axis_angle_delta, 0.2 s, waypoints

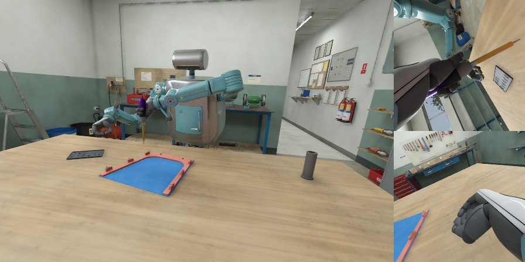R 567 -271 88, 30 81 -50, 92 -39 -8, 0, tips 17 38 106, 18 57 108, 6 43 70. L 532 -120 207, 71 -60 -38, 66 75 3, 0, tips 66 -95 79, 21 -30 75, 5 -28 62. Base. Camera 1193 523 353, -89 -39 -24, -41 91 4

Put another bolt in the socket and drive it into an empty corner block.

right position: 1.5 -0.8 -0.9; rotation: -0.91 0.37 -0.21 9.4; thumb: 0.0 -0.1 0.0; index: 0.0 0.0 0.0; middle: 0.0 0.0 0.2
left position: 0.0 0.0 0.1; rotation: 0.64 0.76 -0.06 0.3; gripper: 0.0; thumb: -0.2 0.0 0.1; index: 0.1 0.0 -0.7; middle: 0.0 -0.4 -0.4
base: 0.0 0.0 0.0
